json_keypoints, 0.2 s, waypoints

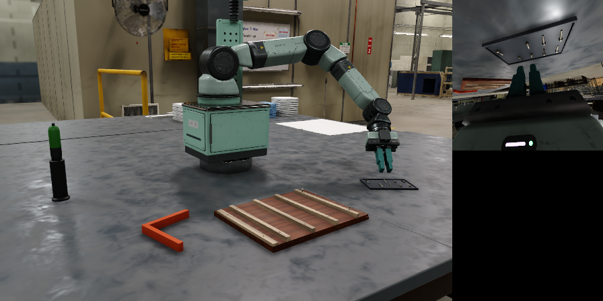R 432 337 56, 56 -41 -72, 59 80 0, 13. Camera 1164 -663 371, -85 48 -22, 50 87 0
{"arm": {"points": [365.0, 386.6, 143.2, 421.9, 324.1, 56.4, 441.4, 350.5, 56.5]}}

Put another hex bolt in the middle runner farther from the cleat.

{"arm": {"points": [352.2, 399.8, 124.8, 414.1, 340.2, 39.4, 432.0, 367.8, 39.5]}}
